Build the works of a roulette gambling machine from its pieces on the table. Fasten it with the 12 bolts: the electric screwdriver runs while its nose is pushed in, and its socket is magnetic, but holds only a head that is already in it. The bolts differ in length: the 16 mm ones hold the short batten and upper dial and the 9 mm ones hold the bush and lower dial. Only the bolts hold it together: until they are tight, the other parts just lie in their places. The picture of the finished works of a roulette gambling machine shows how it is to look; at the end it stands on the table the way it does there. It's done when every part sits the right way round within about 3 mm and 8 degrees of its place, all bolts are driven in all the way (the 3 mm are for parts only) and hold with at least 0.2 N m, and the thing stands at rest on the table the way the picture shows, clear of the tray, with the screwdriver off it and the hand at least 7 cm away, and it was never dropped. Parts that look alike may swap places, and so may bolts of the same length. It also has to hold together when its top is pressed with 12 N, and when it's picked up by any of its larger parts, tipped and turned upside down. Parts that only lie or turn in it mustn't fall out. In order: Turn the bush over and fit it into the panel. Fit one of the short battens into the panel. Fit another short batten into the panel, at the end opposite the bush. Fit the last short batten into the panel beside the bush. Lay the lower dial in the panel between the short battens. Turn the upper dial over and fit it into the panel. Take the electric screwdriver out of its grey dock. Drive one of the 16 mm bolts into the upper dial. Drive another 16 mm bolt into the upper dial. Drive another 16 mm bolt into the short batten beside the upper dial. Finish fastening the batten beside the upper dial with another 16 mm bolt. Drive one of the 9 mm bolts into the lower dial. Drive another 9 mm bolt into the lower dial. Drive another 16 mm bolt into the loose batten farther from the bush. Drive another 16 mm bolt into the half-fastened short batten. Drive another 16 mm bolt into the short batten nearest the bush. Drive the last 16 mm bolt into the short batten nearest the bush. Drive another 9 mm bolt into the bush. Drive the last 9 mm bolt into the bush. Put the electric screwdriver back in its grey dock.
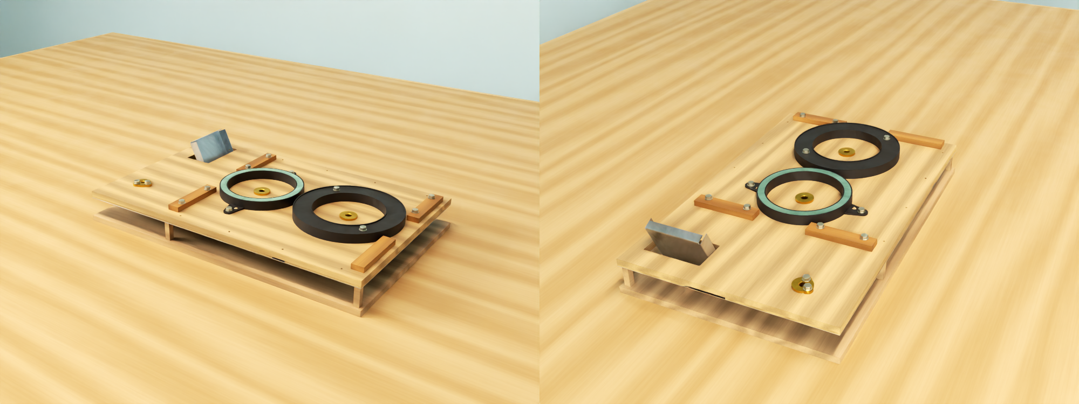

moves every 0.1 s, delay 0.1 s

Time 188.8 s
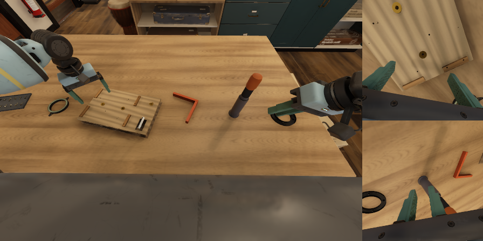C559 R574583304469590532406466502024e645537232 L402607342501600498413500451104e374546271

L451501500501525500500
L451502502500525500500
L452502500500525500500
L450502499501525500500e494496493
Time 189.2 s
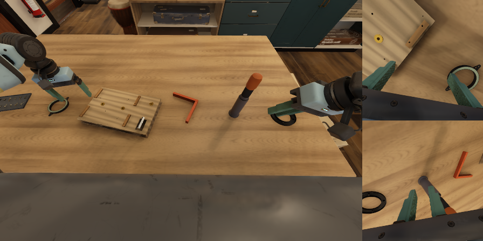C559 R574583304469590532406466503024e645537232 L381608342501600499401501487104e370546266

L450503499501525501500
L453504499501524501500
L460506500500521500500
L470510500500515501500
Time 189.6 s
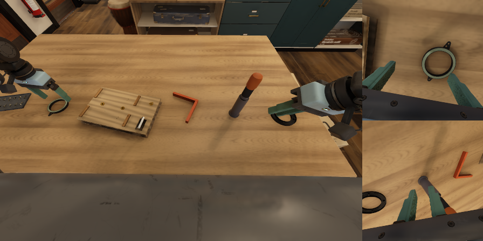C559 R573582304469590532406466502024e645537232 L360609341501600500403501522104e370546266

L482513501500509501500
L492515501500505500500
L498515501
L500513500
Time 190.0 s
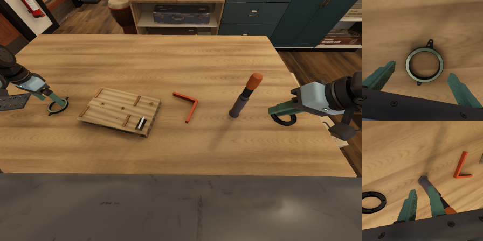C559 R574582304469590532406466503024e645537232 L355615341501600500405501531104e372549268

L501509500
L500505500
hold
hold
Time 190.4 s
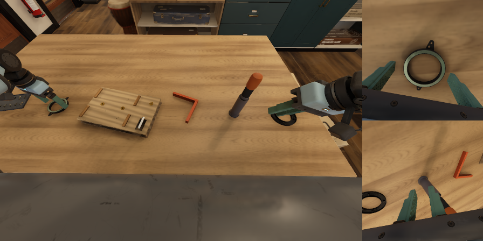C559 R573582304469590532406466502024e645537232 L355618341500600500405501531104e372550268

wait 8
L499502501
L498503501
L498505501500501500500
L498505501
L499506501
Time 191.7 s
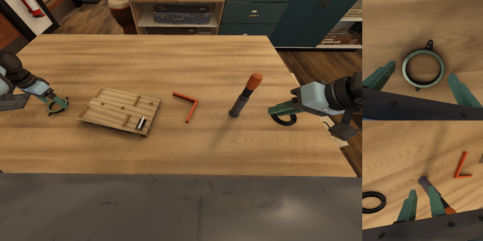C559 R573582304469590532406466502024e645537232 L354620342500600500405501532104e373551269

L500505501
L500504501
hold
hold
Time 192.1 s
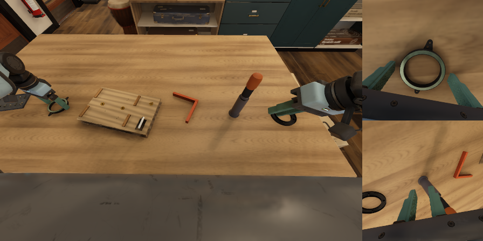C559 R573582304469590532406466502024e645537232 L354621342500600500405501532104e374552270

L500500500500500500460
L500500500500500500460
L500500500500500500460
L500500500500500500460
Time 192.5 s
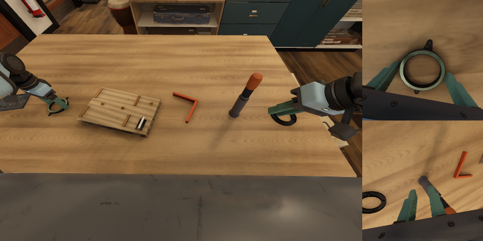C559 R573582304469590532406466502024e645537232 L354621342501600500405501532086e374552270

L500500500500500501490
L500500500500500501490
L500500500500500500490
hold
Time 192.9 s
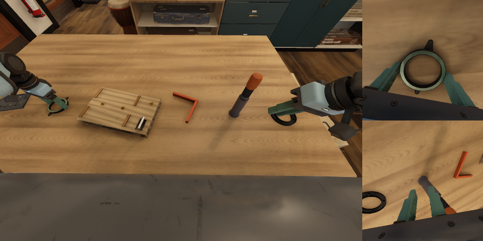C559 R574582304469590532406466502024e645537232 L354621342500600500405500532085e374551269

hold
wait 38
R502502502500502500500 L500498500
R506504505498505500500 L500495500
R513509511494510500514 L500489500
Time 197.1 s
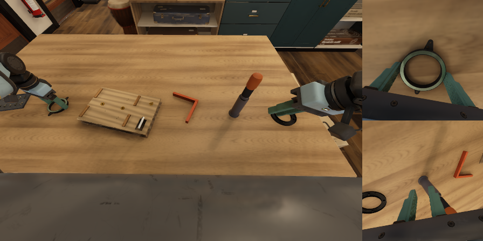C559 R574583305470590532406466505024e645537233 L354621342500600500405500532085e373551269

R520515517490516500500 L501483500
R526519523487521499500e495498518 L508479499
R532521526486525499500 L517478497
R532519525488525498500 L528483496500499500500
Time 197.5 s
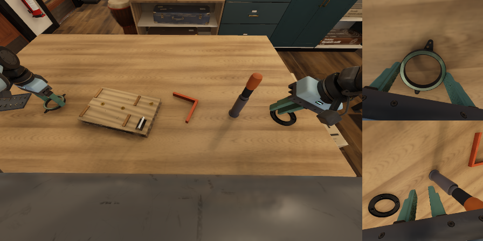C559 R584589313477594524411470534025e643537240 L357613342500600500405500532085e371546267

R528518521490521498500 L538489493
R524514520492518498500e494499518 L545490494500499499500
R524514519492517497500 L548492494e496497497
R524513518493517497500 L550494494499499499500
